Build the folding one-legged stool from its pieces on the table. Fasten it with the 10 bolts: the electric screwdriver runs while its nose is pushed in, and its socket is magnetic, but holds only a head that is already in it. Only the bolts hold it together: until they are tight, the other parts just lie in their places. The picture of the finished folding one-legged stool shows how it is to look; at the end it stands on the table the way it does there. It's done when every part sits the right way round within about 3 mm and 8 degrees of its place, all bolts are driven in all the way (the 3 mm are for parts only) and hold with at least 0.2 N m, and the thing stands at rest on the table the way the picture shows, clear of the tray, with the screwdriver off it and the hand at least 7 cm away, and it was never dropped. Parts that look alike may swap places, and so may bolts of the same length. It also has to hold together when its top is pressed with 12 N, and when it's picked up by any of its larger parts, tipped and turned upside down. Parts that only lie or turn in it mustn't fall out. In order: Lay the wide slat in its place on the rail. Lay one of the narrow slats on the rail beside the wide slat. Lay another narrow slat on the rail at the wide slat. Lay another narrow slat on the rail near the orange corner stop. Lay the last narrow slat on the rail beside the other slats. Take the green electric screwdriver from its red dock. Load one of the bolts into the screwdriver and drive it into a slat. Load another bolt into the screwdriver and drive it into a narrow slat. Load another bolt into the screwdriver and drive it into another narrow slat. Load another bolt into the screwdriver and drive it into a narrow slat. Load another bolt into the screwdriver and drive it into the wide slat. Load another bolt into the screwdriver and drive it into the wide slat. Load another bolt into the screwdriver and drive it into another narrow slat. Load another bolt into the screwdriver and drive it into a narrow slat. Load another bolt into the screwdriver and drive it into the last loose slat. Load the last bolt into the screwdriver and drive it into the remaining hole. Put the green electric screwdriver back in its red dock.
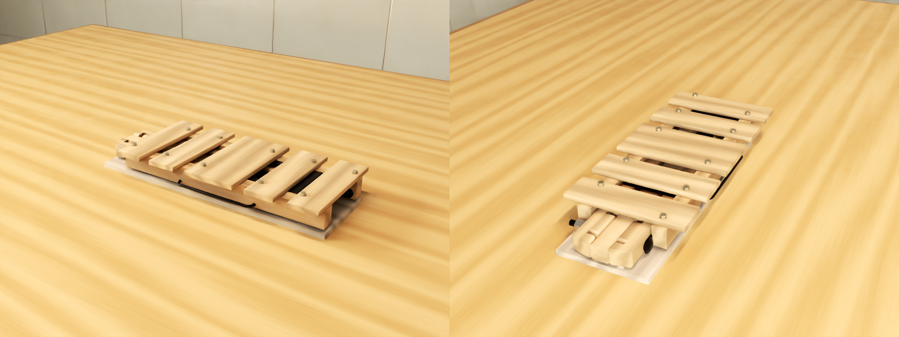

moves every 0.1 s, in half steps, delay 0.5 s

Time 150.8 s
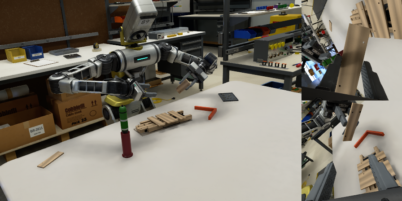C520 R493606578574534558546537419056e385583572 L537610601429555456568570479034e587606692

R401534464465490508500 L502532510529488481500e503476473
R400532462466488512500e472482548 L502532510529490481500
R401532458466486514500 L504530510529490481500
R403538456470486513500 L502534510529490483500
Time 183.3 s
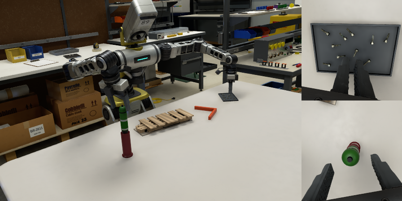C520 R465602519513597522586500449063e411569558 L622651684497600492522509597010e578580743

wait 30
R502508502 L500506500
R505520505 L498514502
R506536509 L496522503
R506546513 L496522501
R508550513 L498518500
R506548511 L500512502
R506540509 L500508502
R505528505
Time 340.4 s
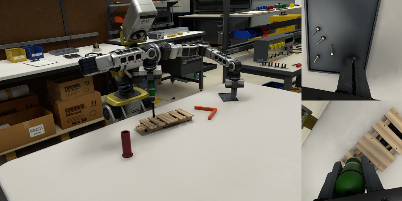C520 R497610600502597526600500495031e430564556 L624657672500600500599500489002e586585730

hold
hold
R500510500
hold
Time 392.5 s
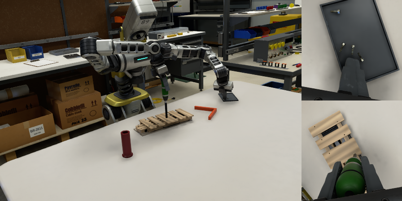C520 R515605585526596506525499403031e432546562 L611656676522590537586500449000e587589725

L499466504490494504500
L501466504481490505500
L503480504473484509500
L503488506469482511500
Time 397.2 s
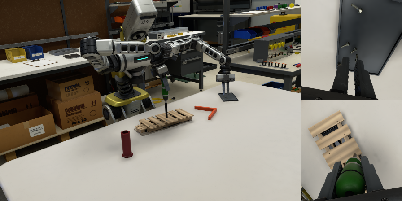C520 R516605585526596506525499403031e432546562 L614651679497594466600500492011e572575750

L500508502
L500504500
hold
L500502500
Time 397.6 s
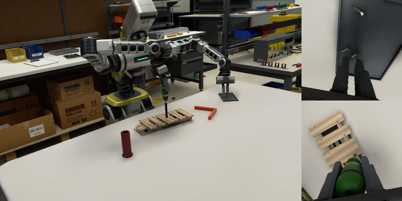C520 R516605585526596506525499403031e432546562 L613655679497594466600500492011e573575749

L500502500500500500489
hold
hold
hold
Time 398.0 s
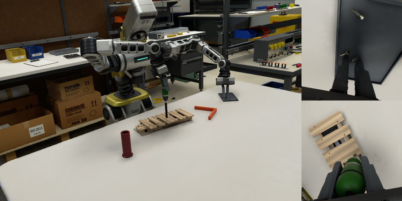C520 R516605585526596506525499403031e432546562 L613656679497594466600500492011e574576749

hold
hold
hold
hold
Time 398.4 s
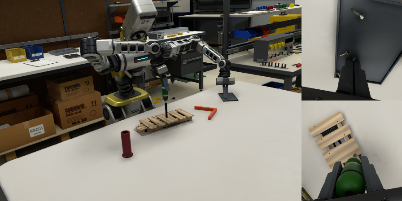C520 R516605585526596506525499403031e432546562 L613656679497594466600500492001e574576749

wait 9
L502496502
L505486505
L510484512
L518492519
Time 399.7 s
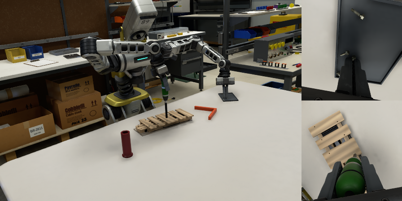C520 R516605585526596506525499403031e432546562 L613656679497594466600500492002e573576749

L515506518
L508514509
L502514502
L500506500500500500514
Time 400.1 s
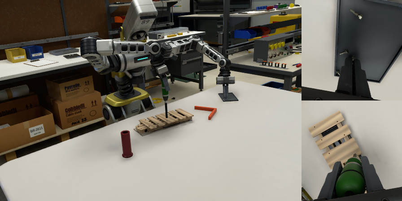C520 R516605585526596506525499403031e432546562 L615654680497594466600500492002e573575750

L500502500500500500509
hold
hold
hold
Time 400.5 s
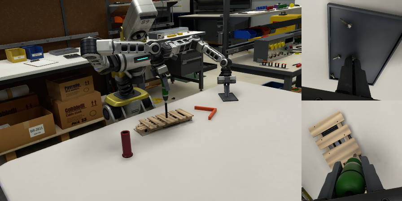C520 R516605585526596506525499403031e432546562 L616656682497594466600500492002e573575749

L500500500508500499500
L500500500522500498500
L500500500530500499500
L500500500532500499500
L500502500530500497500
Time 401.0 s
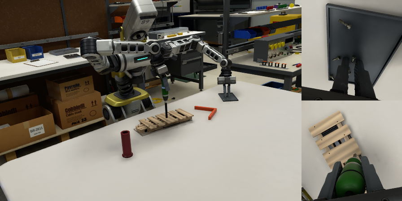C520 R516605585526596506525499403031e432546562 L616656682497594466600500492011e573575749

L500502500530500497500
L500504500524500498500
L500506502
hold
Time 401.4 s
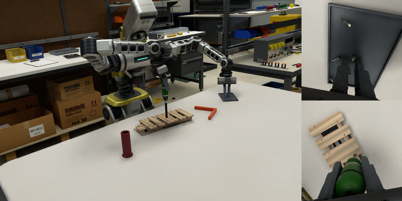C520 R516605585526596506525499403031e432546562 L616656682498598481600501492011e577578746

hold
L500504502500500500489
hold
hold
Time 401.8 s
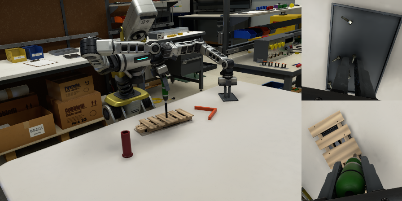C520 R516605585526596506525499403031e432546562 L616657682500600500600500493011e580581741

hold
hold
hold
hold
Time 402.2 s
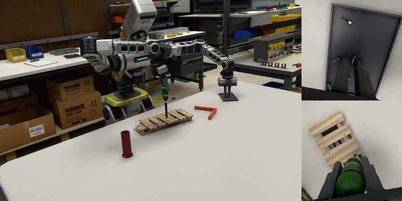C520 R516605585526596506525499403031e432546562 L616657682500600500600500493002e580581741

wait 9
R503496506 L498498500
R508490521e514484508 L496480501500498502500
R515482542 L491462497501494504500
R525476563 L478460490504486511500
R532472578 L462472482507476519500
R535470583 L455484477508472523500
R535470585e557462539 L454490478506472523500
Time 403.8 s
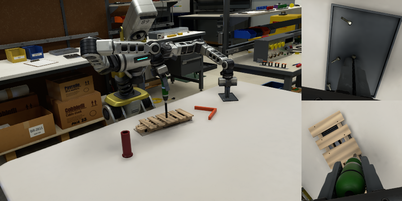C520 R516605586526596506525500403031e433544562 L616657683500600500600500493002e580581741

R535468585 L452490478506472523500
R535466585 L452490478508470523500
R535466583 L451492474508470525500
R535468583 L453494474506470525500
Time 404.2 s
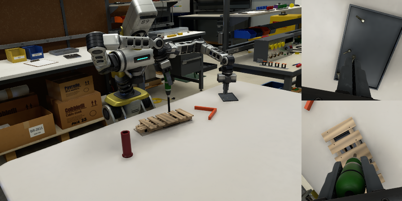C520 R523599602525597506525499403031e444538567 L609649679488599503599512508002e581581739

R537470585 L453494474506472523500
R537472585 L453494476508472523500e507500485
R536476579 L453494474510472523500
R532486568e545498549 L453492474510472523500
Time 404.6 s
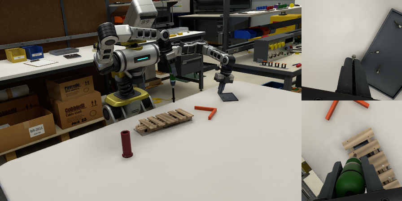C520 R529594618525597506525499403031e456531577 L600647675472596504593525528002e583584736

R522506543 L451492476512474524500e507510485
R510518521 L451488474514476524500
R503512506 L451488474516476524500
R500504500 L451490476519476525500
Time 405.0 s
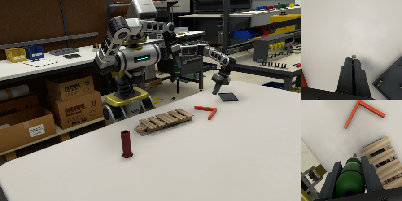C520 R538587638525597506525499403031e468526589 L589646669454589502577539550002e585584732

L454488478519478525500
L453488476521480525500
L454488478522482525500
L455490477522484525500
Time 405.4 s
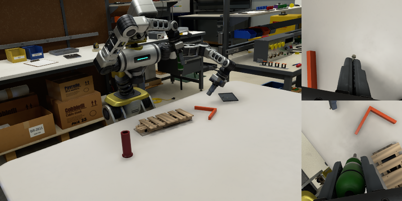C520 R541589644526596506525500403031e473527593 L578644663439579501559545568002e586586729

L455490477522486525500
L455490477525486526500
L453490476525488526500
L453488476524488524500
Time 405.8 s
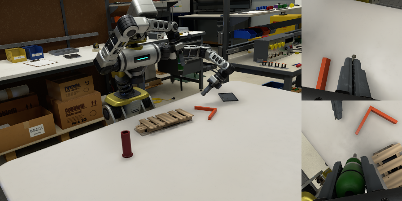C520 R541589644526596506525500403031e473527593 L570642659427568501541543580002e587589724

L455488475524488524500e506510475
L457486477525488526500
L457486475525488526500
L457488475526488524500
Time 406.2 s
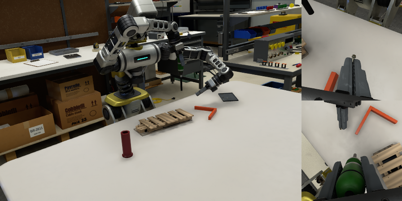C520 R541589644526596506525500403031e473527593 L559639653414551504523532592002e589593719

L459490477524488522500
L466492479520490521500
L473492484515492516500
L482494489512494510500
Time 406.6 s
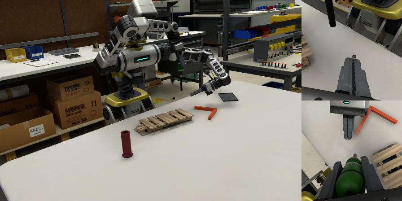C520 R541589644526596506525500403031e473528593 L551637649407535505512519597002e589596713

L489496496
hold
hold
hold
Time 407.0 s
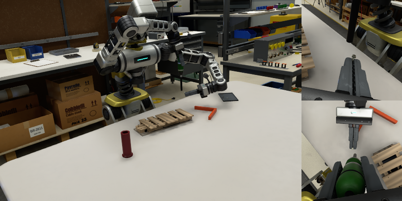C520 R541589644526596506525500403031e473528593 L542634644402519502502503600002e589599710

hold
hold
hold
hold
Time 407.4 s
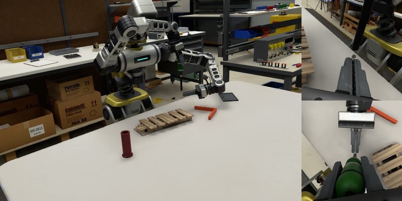C520 R541589644526596506525500403031e473528593 L541634643401517501501500600002e589600710

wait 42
R504502499
R510504500
R510504500 L500500500500500502500
R506502501
R502502502
R500502500
R500502500
R500502500
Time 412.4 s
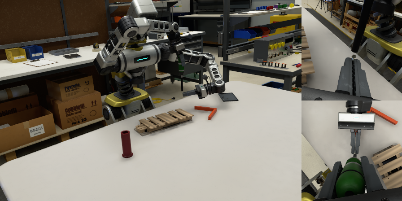C520 R543590644526596506525500403031e474528593 L541634643401516501501500600002e589600710

R500502500
R498502500
hold
hold
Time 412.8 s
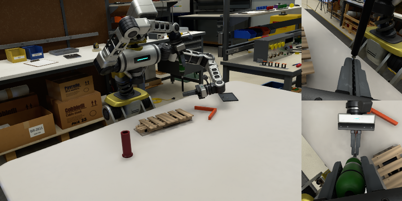C520 R543591644526596506525499403031e475529594 L541634643401516501501500600002e589600710

L500498500
hold
hold
hold
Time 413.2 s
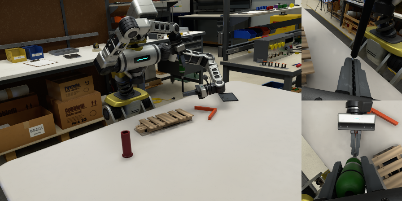C520 R543591644526596506525499403031e475529593 L541634643401516501501500600002e589600710

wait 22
R498500500
R498500500500494500500
R498500502500480500500
R498500502500466502500
R500500502500460502500
R502500500500460500500
R500502502500462500500
R500502502500462500500
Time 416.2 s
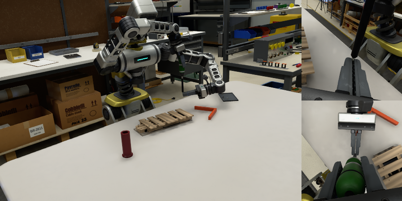C520 R543592644526596507528499404031e475530592 L541634643401516501501500600002e589600710

R498500502500460500500
R498500502500460500500
R498502502500462498500
R498502502500462498500
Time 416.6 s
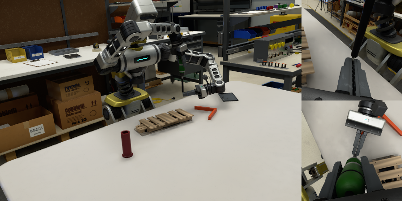C520 R543592644521597515557500418031e477535588 L541634643401516501501500600002e589600710

R498502500500460498500
R498502500500460500500
R496502503500462500500
R496500503500462498500
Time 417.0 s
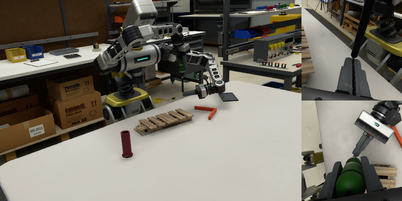C520 R542592645517597520576500435031e479540586 L541634643401516501501500600002e589600710

R496498503500460498500e511510502
R498500500500460500500
R498500500500462500500
R498500498500470500500
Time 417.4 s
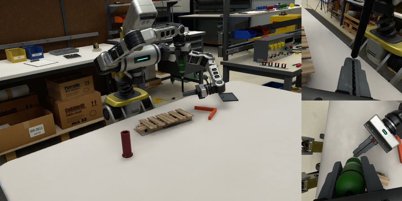C520 R542592645510597524591500459031e482545585 L541634643401516501501500600002e589600710

R498498498500492500500
R500500500500506500500
hold
R500502500500498500500
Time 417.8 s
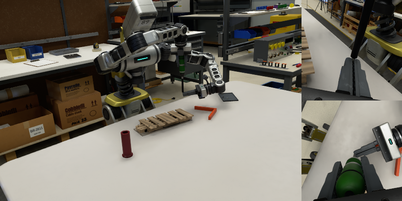C520 R541592645503597526599500487031e484548585 L541634643401516501501500600001e589600710

hold
hold
R500500500
hold
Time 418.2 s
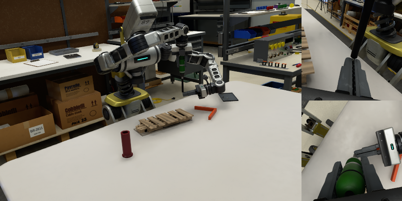C520 R541592645502597526600500494031e485548585 L541634643401516501501500600002e589600710

hold
hold
hold
hold
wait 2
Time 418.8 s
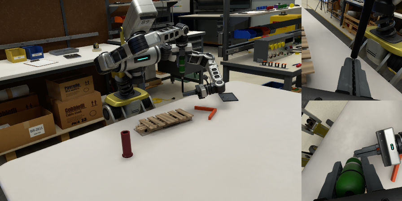C520 R541592645501596526600500495031e485548585 L541634643401516501501500600002e589600710

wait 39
L500500500500500500514
L500500500500500500512
hold
hold
R500496498 L502500500
R497484494 L518502501502498500500
R491470485 L539502503504496497500
R474478466 L554506509508490490500
R454498445 L555508515513482483500
R445516430 L552510519519478479500
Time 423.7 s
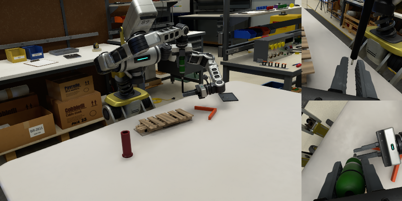C520 R541593645501597526600500495031e485548585 L541634643401516501501500600014e589600710

R447522426 L546508520519478479500
R447524426e434516444 L544510519519478479500
R447522426 L542508519521476478500
R447524428 L542508519521476478500
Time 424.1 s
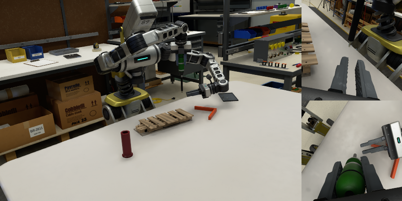C520 R536589638502597526600500495031e479548579 L551635645403523494493494600014e589597714

R447526430 L542508519519476479500
R453528437 L542510521519478479500
R460528446 L543510523521478478500
R476530466 L546510522521476478500
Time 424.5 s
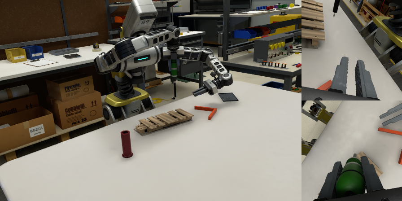C520 R524594623502596526600499495031e464552567 L560637649410539483474482595014e588591723

R489530484 L548510522519476479500
R497520494 L546510522519478479500
L545508523519478480500
L545508523521476478500
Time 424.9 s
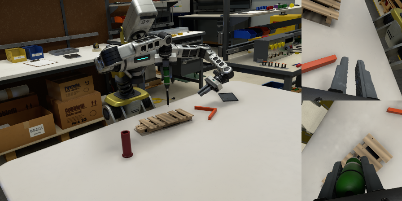C520 R515600610502596526600500495031e451558559 L568639653419554476458476587014e585586730

L546510522521476478500
L546508522519478479500
L547508524519478479500
L547508526521476478500
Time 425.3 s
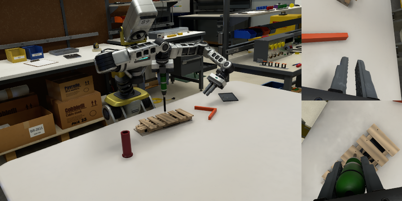C520 R512605607501597526600500495031e449561558 L578641658434569472440472575014e583583736

L547508526521476478500
L547508526519476479500
L548508528519478479500
L546506529521478478500
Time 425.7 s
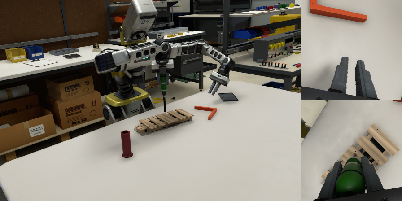C520 R513605607501597526600500495031e449561558 L589643663453584474422474557014e581581739

L545504527521476478500
L545504527521476478500
L545506527519478479500
L543510527519478479500
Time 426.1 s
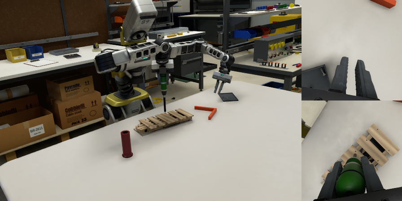C520 R513605607501597526600500495031e449561558 L600645669471593480410480538014e580580741

L541516527519480480500
L530526519514486487500
L516536511507492493500
L505526505
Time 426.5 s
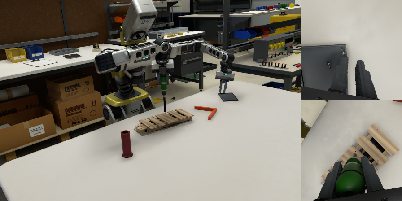C520 R513605607501597526600500495031e449561558 L608645674486599489403489522014e580580741

hold
L500500500
hold
hold
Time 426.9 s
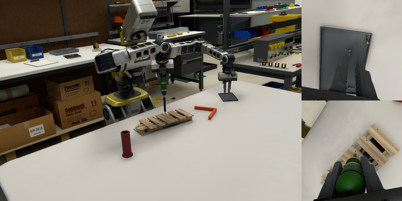C520 R513605607501597526600500495031e449561558 L615650679499600500400499509014e581581740

hold
hold
hold
hold
hold
